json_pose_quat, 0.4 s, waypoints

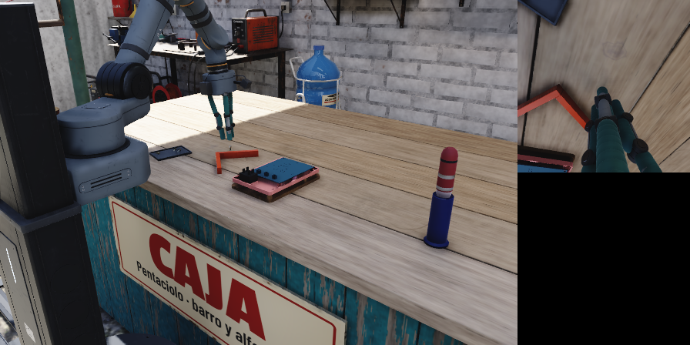R 554 103 812, 3 -11 -99, 44 90 -9, 19. Base. Camera -362 -892 1242, 67 63 -38, 68 -73 -2
{"arm": {"position": [0.554, 0.103, 0.812], "rotation": [0.029, 0.222, 0.973, -0.052], "gripper": 0.019}, "base": [0.000, 0.000, 0.000]}

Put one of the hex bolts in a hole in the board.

{"arm": {"position": [0.554, 0.103, 0.804], "rotation": [0.001, 0.256, 0.967, -0.002]}}
